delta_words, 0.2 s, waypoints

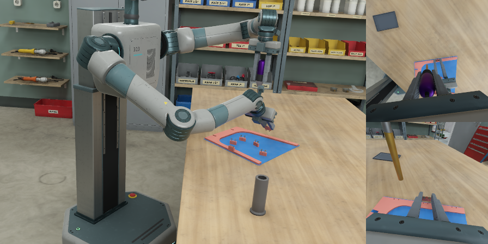R 416 577 1683, 47 61 64, 81 0 -59, 28. L 362 373 1723, 0 100 0, 81 1 -59, 34. Base. Camera 632, 2 33 94, 100 -6 0

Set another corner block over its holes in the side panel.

R down 10 close 28 L right 24 down 7 near 14 close 34 B500500500
